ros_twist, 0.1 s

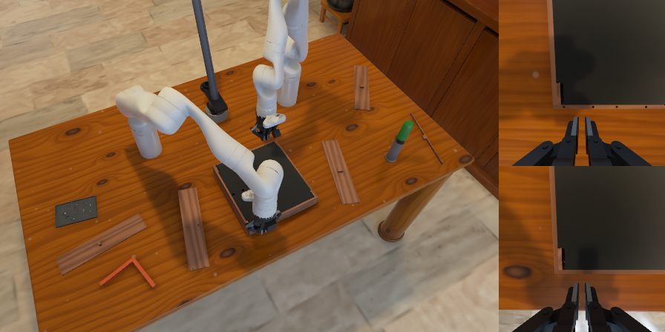R 619 -101 836, 0 0 -100, -1 100 0, 8. L 260 103 835, -1 1 -100, 1 -100 -1, 9. Camera 1078 -391 1966, -51 27 -82, 45 89 1

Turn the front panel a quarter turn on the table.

right_twist: {linear: {x: -0.019, y: -0.001, z: -0.057}, angular: {x: 0.00, y: 0.00, z: 0.00}}
right_gripper: {position: 0.009}
left_twist: {linear: {x: 0.020, y: 0.000, z: -0.055}, angular: {x: -0.01, y: -0.03, z: 0.05}}
left_gripper: {position: 0.009}
